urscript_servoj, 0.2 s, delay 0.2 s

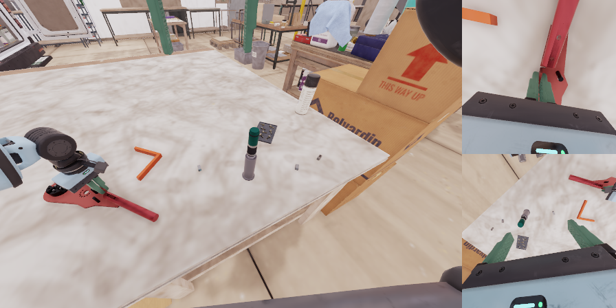R joints 154 0 -81 56 -66 115 -117, 499 7 433, 0 0 -100, 0 100 0, 110. L joints 127 62 -112 93 92 -73 94, 526 412 22, 0 1 -100, -90 44 1, 4. Torso joints 345. Base. Head -4 46. Camera 215 -6 486, 69 -5 -72, -8 -100 0
servoj([2.6957, 0.0086, -1.4135, 0.9738, -1.1476, 2.0040, -2.0350]) # right
rq_move(0) # right
servoj([2.2159, 1.0746, -1.9621, 1.6153, 1.5997, -1.2667, 1.6443]) # left
rq_move(245) # left
set_torso([0.345])
set_base([0.000, 0.000, 0.0000])
set_head([-0.0780, 0.8076])

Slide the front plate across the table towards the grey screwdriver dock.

servoj([2.6900, 0.0163, -1.4138, 0.9893, -1.1467, 1.9988, -2.0287]) # right
servoj([2.2233, 1.0622, -1.9697, 1.8188, 1.5489, -1.2647, 2.0290]) # left
rq_move(255) # left
set_torso([0.347])
set_base([0.000, 0.000, 0.0002])
